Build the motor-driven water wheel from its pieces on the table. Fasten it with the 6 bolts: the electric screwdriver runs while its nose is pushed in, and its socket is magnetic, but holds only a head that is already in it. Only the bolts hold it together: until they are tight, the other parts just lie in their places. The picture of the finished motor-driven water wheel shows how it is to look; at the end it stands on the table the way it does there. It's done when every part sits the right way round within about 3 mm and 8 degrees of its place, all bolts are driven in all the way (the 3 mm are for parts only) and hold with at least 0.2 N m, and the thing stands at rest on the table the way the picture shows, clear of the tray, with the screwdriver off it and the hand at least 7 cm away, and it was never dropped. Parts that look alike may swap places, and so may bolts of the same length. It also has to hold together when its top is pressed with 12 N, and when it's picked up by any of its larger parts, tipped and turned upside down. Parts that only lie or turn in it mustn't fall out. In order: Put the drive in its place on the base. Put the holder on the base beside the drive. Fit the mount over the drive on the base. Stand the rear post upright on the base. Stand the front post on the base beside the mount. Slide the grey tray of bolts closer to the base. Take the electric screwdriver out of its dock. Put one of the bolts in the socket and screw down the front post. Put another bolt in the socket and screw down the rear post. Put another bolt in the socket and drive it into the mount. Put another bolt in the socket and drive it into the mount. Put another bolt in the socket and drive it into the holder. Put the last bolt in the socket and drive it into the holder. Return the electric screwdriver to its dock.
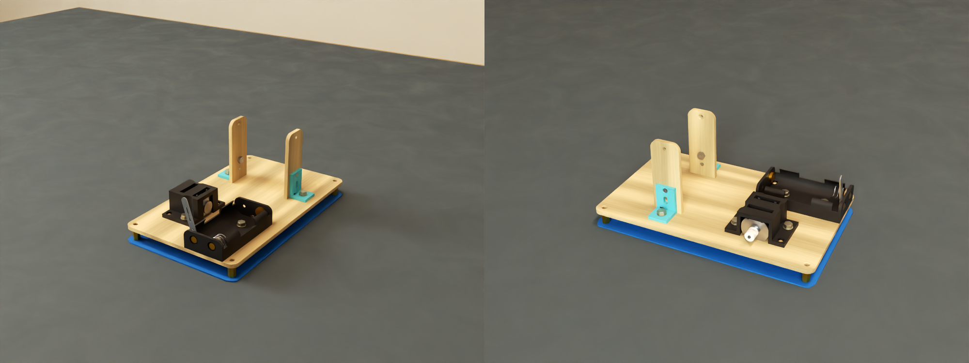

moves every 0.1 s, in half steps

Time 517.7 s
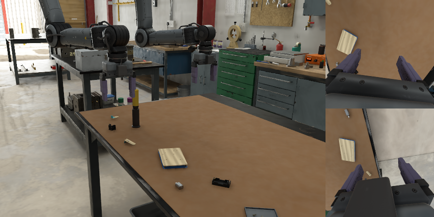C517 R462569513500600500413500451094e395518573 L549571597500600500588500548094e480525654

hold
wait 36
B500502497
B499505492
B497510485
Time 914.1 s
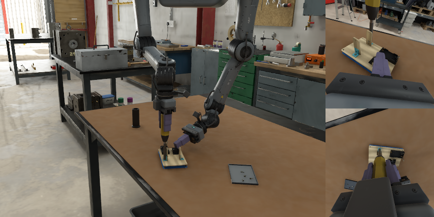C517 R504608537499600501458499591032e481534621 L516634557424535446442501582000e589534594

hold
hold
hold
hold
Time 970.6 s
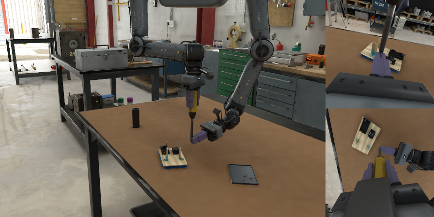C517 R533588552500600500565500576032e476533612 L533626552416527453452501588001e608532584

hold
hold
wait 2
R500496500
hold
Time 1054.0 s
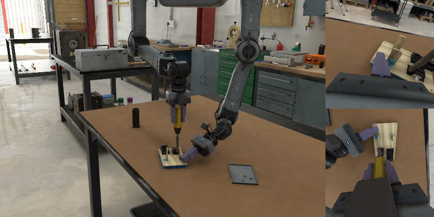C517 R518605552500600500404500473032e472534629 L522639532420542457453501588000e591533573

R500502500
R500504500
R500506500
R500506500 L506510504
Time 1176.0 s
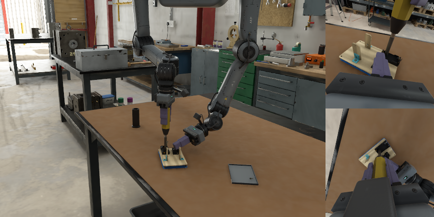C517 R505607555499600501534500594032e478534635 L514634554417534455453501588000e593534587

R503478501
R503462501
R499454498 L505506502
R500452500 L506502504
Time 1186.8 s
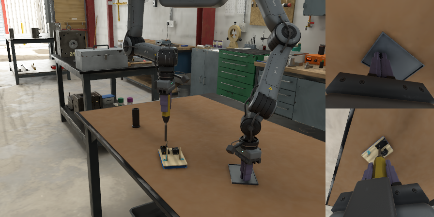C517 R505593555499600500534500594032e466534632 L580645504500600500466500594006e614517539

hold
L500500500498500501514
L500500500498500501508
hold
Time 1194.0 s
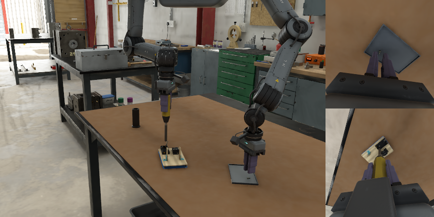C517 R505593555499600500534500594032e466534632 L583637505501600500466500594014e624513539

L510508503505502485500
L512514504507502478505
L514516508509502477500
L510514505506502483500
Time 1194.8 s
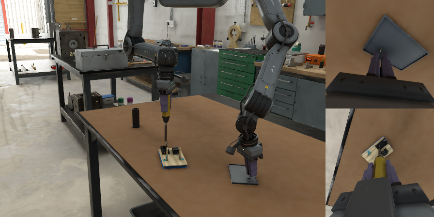C517 R505593555499600500534500594032e466534632 L586641506520598507469500595009e611517536

hold
hold
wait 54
L500506500
L501510497
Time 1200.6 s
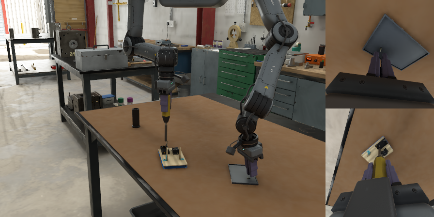C517 R505593555499600500534500594032e466534632 L587642506520598507469500595009e610517536

L501512497
L501512497
L499512498
hold
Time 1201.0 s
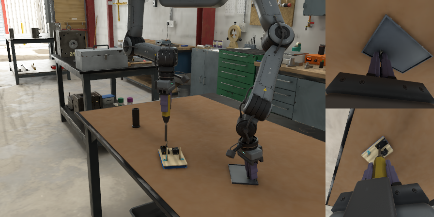C517 R505593555499600500534500594032e466534632 L587645506520598507469500595009e607518536

L500504500
L500504500500500500491
hold
hold
hold
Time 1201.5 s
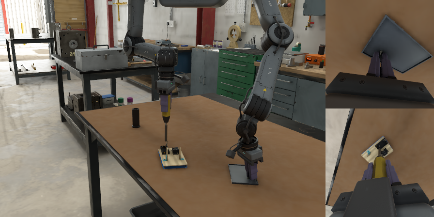C517 R505593555499600500534500594032e466534632 L587645506520598507469500595006e607518536

hold
hold
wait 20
R500498500 L501500502
R504496499 L501494502
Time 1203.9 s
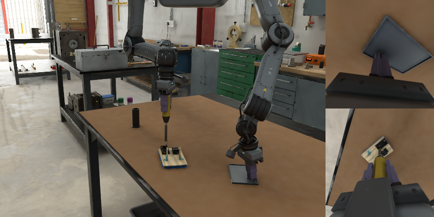C517 R505593555499600500534500594032e466534632 L587645506520598507469500595002e607518536

R510494498502500499500 L499484503498500501500
R518492497 L494472502498500505500
R525490497 L485470512496500512500
R528488496501500497500 L468478527491498523500
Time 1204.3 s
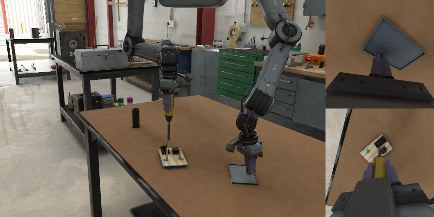C517 R509592555500600501534499594032e467534629 L585639507516599505469500595002e615516537

R529488497 L447488546486498535500e577492543
R532490499502500499500 L429496559481498546500
R531490497 L417498568478498554500
R530488495 L414498572477498558500
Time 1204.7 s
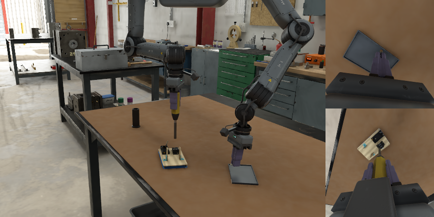C517 R516590554500600502535498594032e468534625 L570638519484598492467502594002e631514548

R531488497 L416494571477498558500
R531488497 L415488569477496558500
R530488495 L415484569477496558500
R528490496 L421486569477498558500
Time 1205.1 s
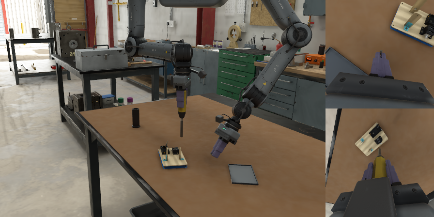C517 R522588553500600502535498594032e470534620 L552635535445580476463502593002e634518561

R531490497 L426484569477498558500
R531488497498500501500 L431478567480498553500
R529490497 L443476558484500542500
R526490496498500501500 L459478539488500530500
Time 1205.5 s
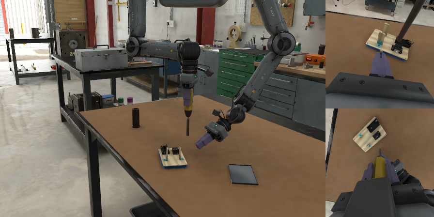C517 R529586553500600501534499594032e472533616 L537630549420549466462501592002e625526575

R524490495 L476480522492500518500
R516492496498500501500 L489486511497500508500
R508496499 L496492501
hold
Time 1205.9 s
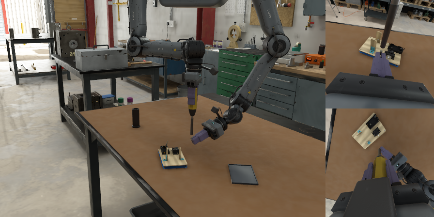C517 R533585552499600500535500594032e474533614 L534627552416541464462501592002e623527579

L500500500
hold
hold
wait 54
R501500497
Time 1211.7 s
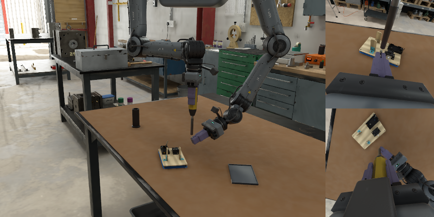C517 R533585552499600500535500594032e474533614 L534627552416541465462501592002e623527579

R502506499
R502512499
R501512497
R499506498500498500500 L500498500
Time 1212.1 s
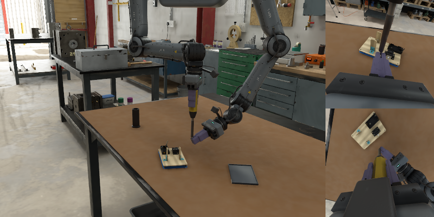C517 R533587552499600500534500594032e475533615 L534627552416541465462501592002e623527579

R500504500500496500500
R500506500500488500500
R500504500500474500500
R498502501500462500500
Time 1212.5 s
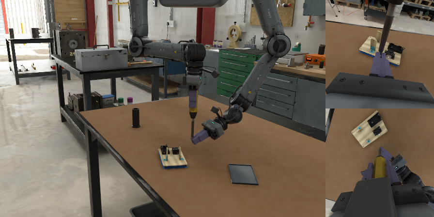C517 R533587552499600500520500598032e476533616 L534627552416542465462501592002e623527578

R498502501500456500500
R498504501500456500500
R498504501500456500500
R498502501500456500500
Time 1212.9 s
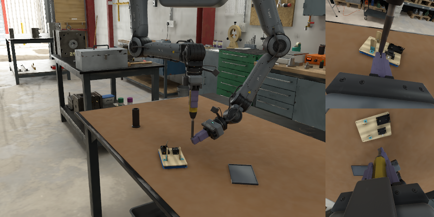C517 R533587552500600500487500599032e476534618 L534627552416542465462501592002e623527578

R498502501500456500500
R496502501499456503500
R496504500501456502500
R497504499500456500500
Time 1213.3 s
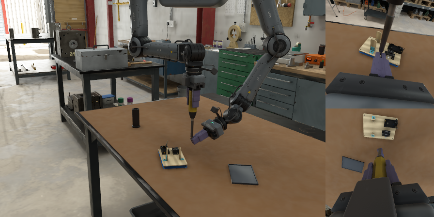C517 R533587552500600500455500589032e475534619 L533627552416542465462501592002e623527578

R499504498500456500500
R500502500500456500500
R500502500500456500500
R501504502498456501500
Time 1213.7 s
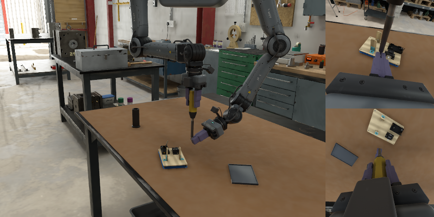C517 R533587552500600500428500569032e476534621 L534627552416542465462501592001e623527578

R500502500500456500500
R500502500500456500500
R499502498500456500500
R497502499500456500500
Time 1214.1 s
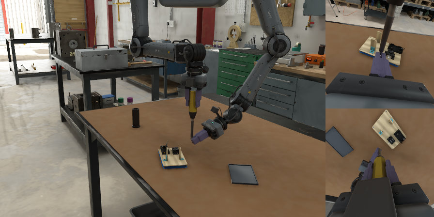C517 R533588551500600500409500542032e476534622 L534627552416542465462501592002e623527578

R500502500500456500500
R500502500498466501500
hold
R500504500
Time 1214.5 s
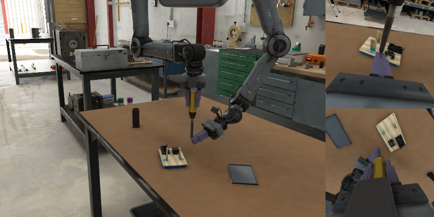C517 R533588551500600500403500524032e477534623 L534627552416542465462501592001e623527578

hold
R499502498500502500500
hold
hold
R500502500
